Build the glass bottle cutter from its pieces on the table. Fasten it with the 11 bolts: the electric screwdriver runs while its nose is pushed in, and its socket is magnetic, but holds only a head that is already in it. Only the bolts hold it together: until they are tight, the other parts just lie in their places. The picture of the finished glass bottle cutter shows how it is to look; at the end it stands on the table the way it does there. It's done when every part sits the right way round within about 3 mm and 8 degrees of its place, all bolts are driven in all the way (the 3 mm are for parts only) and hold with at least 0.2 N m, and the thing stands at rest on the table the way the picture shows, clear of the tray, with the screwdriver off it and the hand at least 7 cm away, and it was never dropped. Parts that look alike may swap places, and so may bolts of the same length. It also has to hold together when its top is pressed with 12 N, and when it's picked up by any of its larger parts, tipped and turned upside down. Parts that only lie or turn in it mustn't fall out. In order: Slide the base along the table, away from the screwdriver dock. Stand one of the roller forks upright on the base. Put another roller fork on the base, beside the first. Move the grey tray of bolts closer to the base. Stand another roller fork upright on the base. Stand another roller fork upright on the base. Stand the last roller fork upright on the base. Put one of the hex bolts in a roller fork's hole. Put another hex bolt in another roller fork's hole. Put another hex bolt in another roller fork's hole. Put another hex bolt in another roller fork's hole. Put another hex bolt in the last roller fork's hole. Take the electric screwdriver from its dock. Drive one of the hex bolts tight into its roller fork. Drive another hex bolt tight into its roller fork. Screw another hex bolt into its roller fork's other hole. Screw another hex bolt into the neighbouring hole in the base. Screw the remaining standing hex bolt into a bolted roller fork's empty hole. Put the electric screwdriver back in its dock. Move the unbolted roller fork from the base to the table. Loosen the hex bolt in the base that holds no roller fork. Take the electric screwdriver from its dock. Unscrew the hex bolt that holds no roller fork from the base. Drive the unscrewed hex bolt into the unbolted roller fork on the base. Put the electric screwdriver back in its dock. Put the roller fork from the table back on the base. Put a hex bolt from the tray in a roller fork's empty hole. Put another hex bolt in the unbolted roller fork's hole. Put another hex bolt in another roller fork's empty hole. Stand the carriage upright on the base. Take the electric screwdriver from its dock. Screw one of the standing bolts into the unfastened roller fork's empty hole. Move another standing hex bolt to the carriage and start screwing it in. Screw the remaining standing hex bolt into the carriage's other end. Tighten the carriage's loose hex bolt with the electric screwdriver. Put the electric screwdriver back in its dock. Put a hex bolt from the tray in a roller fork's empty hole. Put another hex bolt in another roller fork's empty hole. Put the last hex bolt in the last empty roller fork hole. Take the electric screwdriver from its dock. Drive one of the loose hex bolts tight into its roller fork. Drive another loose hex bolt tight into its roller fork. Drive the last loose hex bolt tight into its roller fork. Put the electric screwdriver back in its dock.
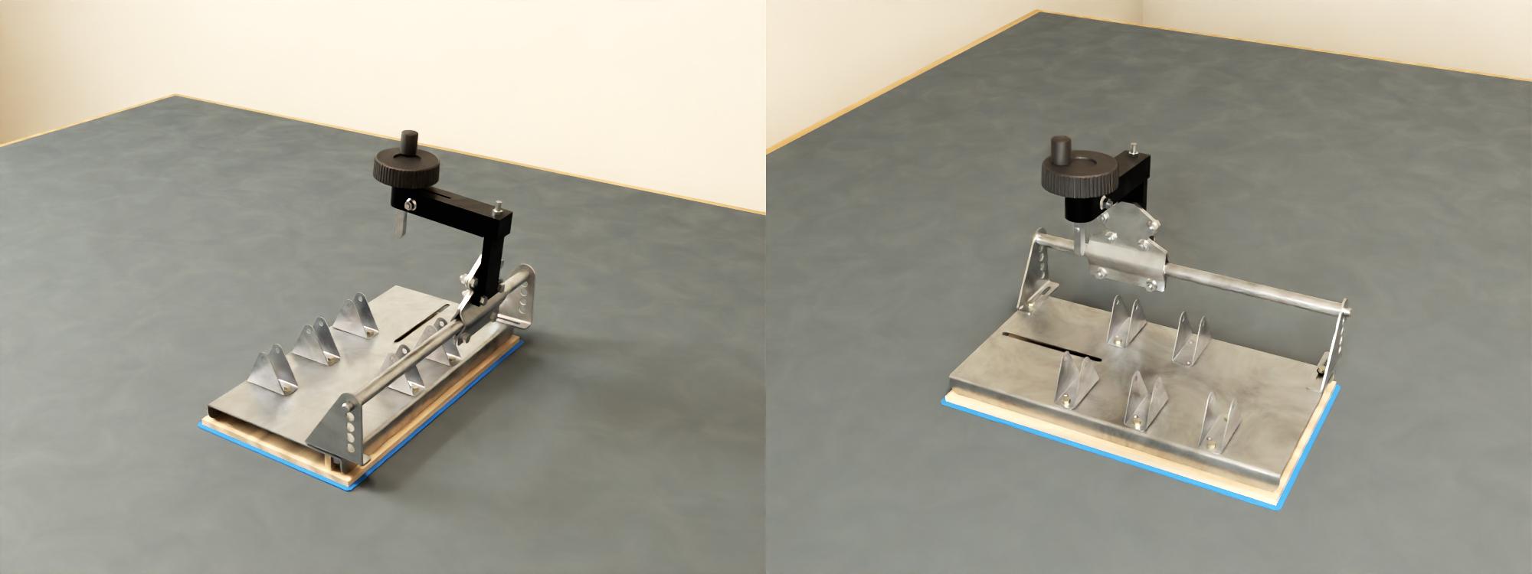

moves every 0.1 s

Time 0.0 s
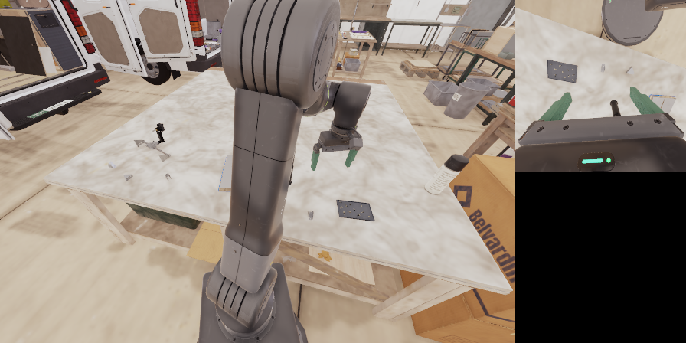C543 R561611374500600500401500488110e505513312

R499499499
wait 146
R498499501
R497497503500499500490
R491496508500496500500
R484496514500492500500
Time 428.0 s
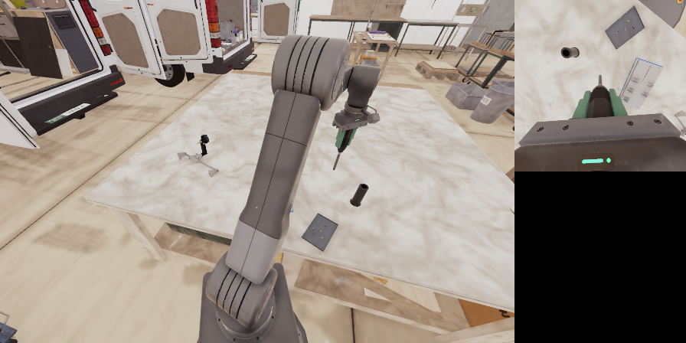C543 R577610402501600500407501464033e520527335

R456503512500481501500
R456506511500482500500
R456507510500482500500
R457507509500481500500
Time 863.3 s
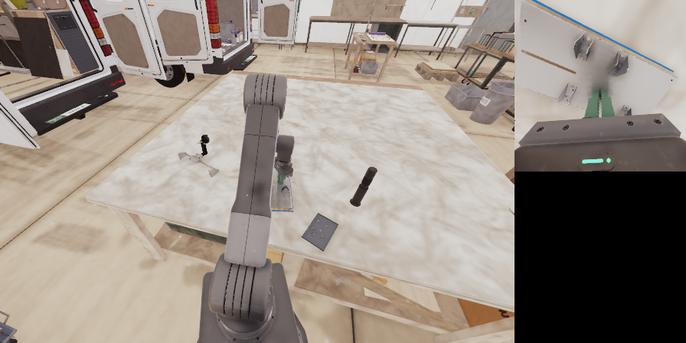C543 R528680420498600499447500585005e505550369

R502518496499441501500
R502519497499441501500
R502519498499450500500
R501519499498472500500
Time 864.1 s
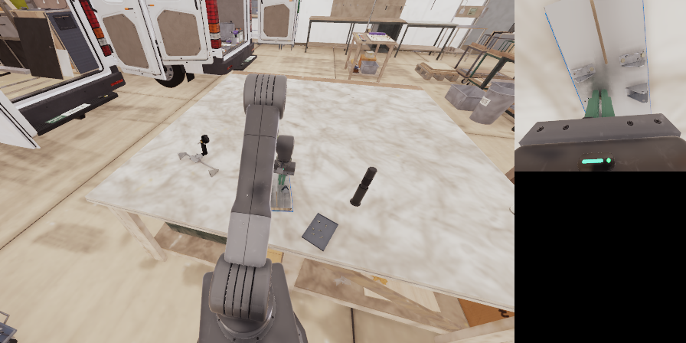C543 R530680420500600497403501522005e505550370

hold
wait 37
R499518499
R499511499
R499503498499500501515
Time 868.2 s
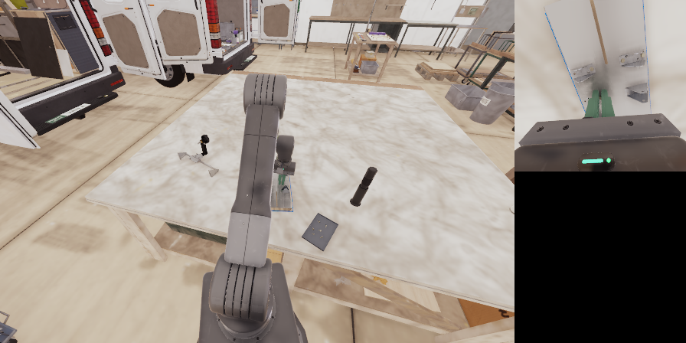C543 R530680420500600497403501522005e505550369

R499501498499500501508
hold
R500500498
hold
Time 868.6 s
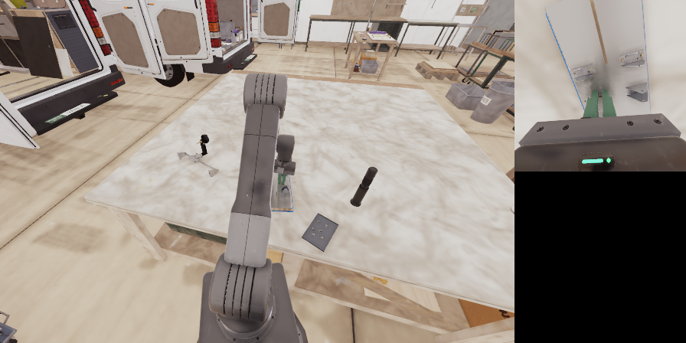C543 R532682419499600496402500522013e507551369

hold
R499500499
hold
R499499499
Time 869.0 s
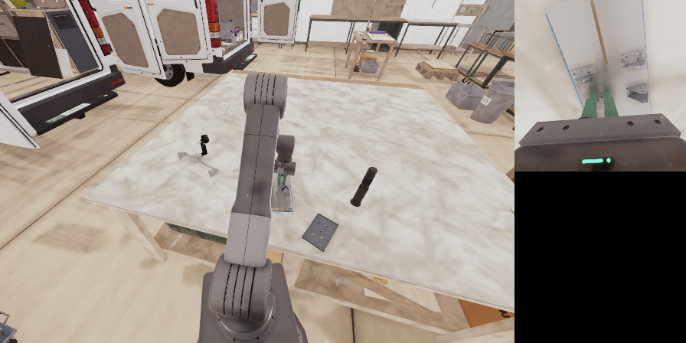C543 R529680418499600496403500522013e504549368

R499499499
hold
hold
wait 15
R499500499500501500500
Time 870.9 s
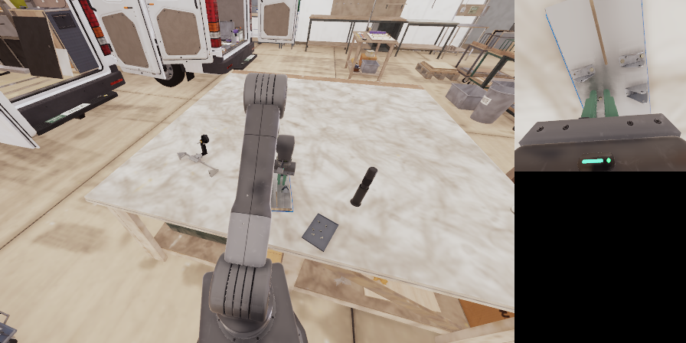C543 R529680418499600496403500522013e504549368

R499500499500509500500
R498499500500519499500
R498499501500531499500
R498500501501540500500
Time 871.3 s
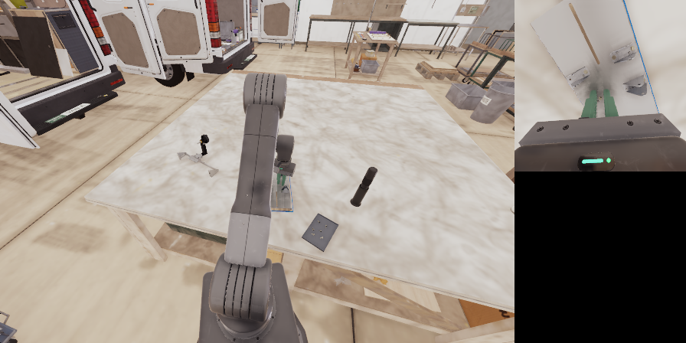C543 R529680418499600496409501541013e504549368

R498500501501545500500
R498500501500546500500
R498499502500546500500
R499499502500545500500
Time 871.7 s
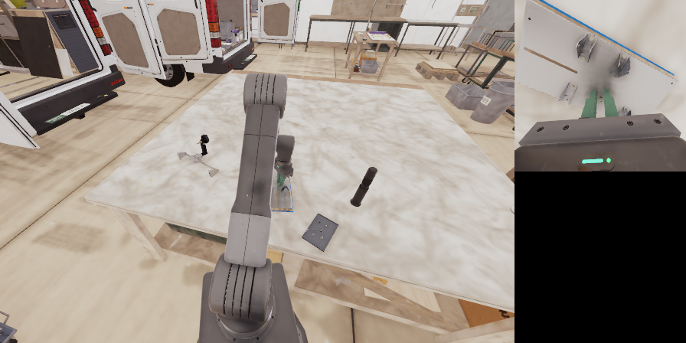C543 R528680419497600498460500592013e504549368

R500499502500545500500
R500499502500543500500
R500498502500535500500
R501498501500524500500
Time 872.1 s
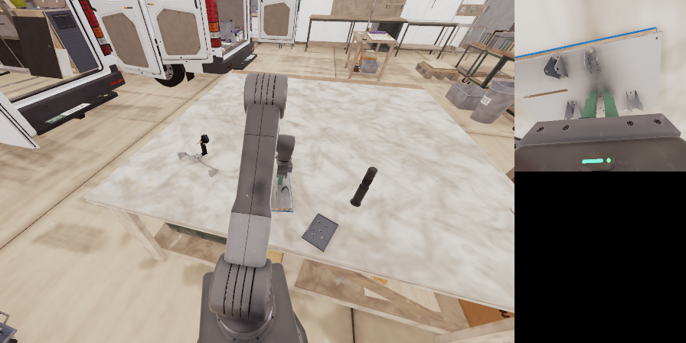C543 R528680420497600500515501599013e505549368

R501499500500513500500
R500499500
hold
hold
hold
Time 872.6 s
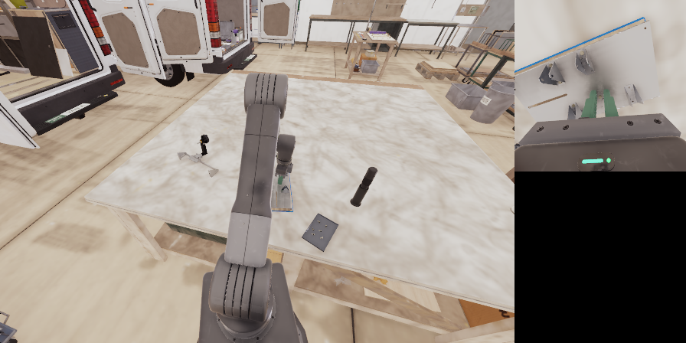C543 R528680421497600500531501595013e505549368

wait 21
R499500499500500500487
hold
R500499499
hold
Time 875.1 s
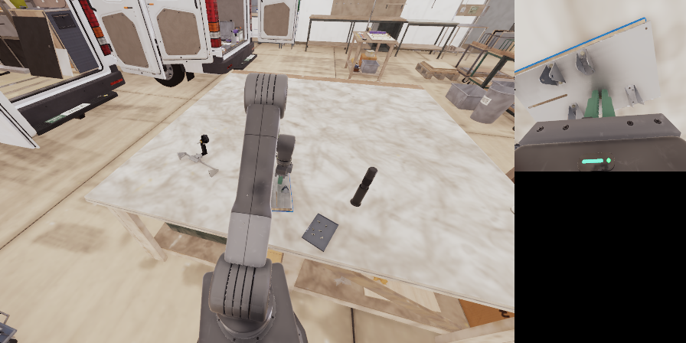C543 R528680421496600500531501595005e505549368

hold
hold
hold
hold
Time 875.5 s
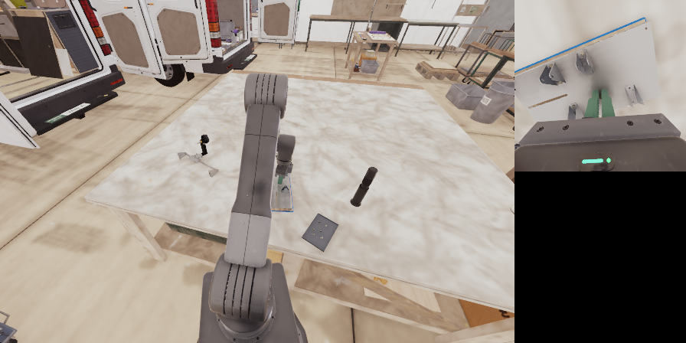C543 R528680421496600500531501595005e505549368

hold
hold
hold
R500499499501497499500
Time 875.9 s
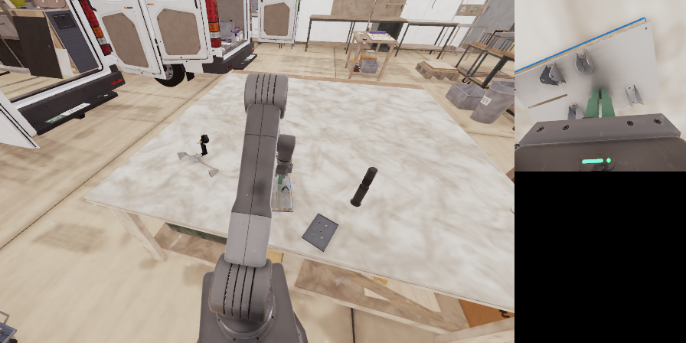C543 R528680421496600500531501595005e505549368

R500498499501489499500
R500498499500483499500
R499499498500481500500
R499499498500481500500
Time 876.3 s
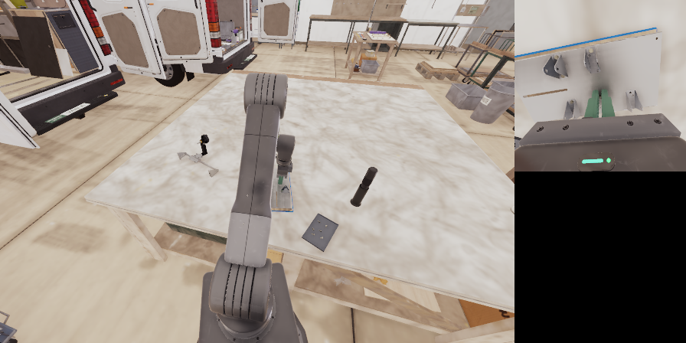C543 R528680420497600500510500599005e505549368

R499499498500481500500
R500499498500485500500
R500499499500492500500
hold
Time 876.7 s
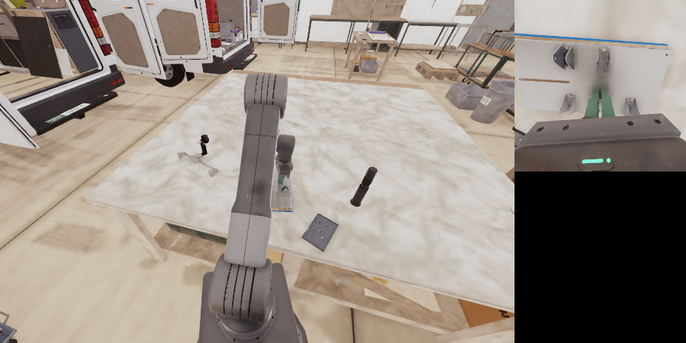C543 R528680420497600499490500599005e505549368

hold
hold
hold
R499499499500499500500
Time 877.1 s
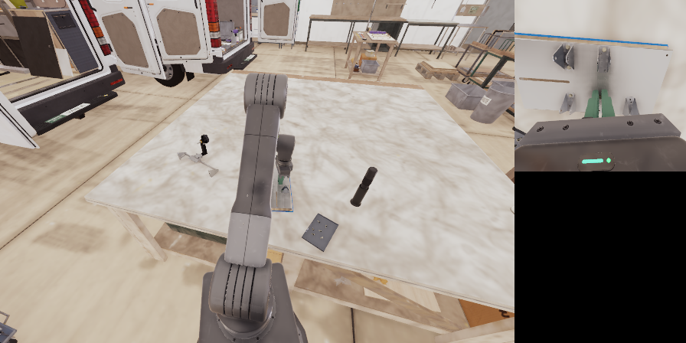C543 R528680420497600499489501599005e505549368

R499499499500492500500
R499498498501485500500
R499498498501482500500
R499498499500482500500
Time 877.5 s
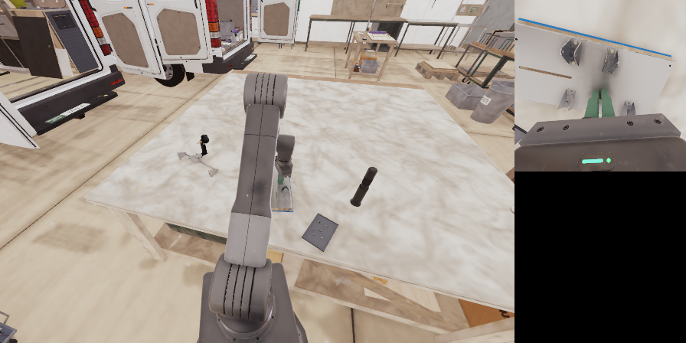C543 R528680420497600499472500596005e504549368

R499499499500481500500
R500499499500482500500
R499499499500489500500
hold
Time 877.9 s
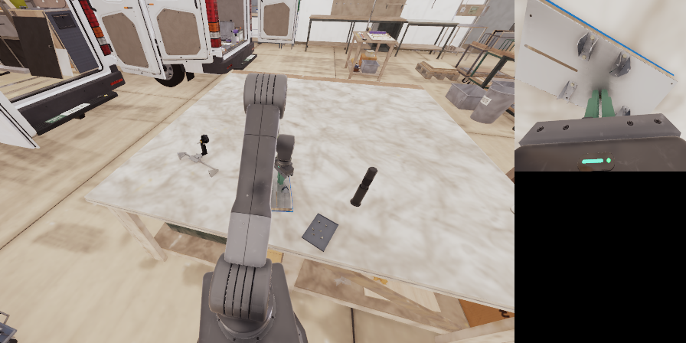C543 R528680419498600497450501587005e504549368

R499499500
hold
R499499500501500500500
hold
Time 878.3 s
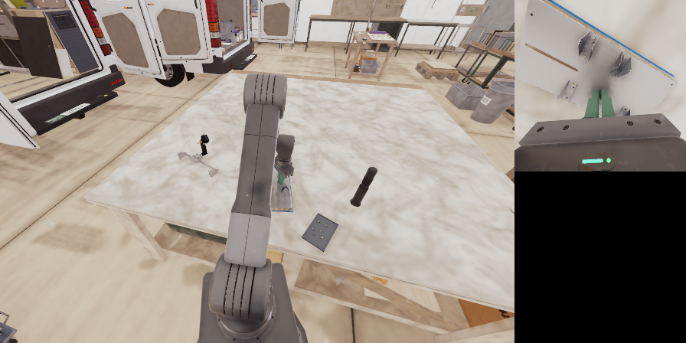C543 R528680419498600498450501586005e504549368

hold
hold
hold
hold
